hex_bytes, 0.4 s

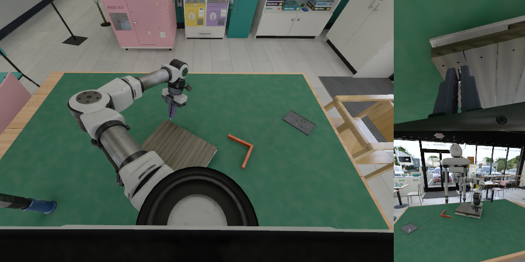R -126 595 470, -23 91 -35, 83 -1 -55, 6. Base. Camera 690, 0 84 53, 100 0 0

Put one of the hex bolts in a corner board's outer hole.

7916D58D77D6759782FFF800800800
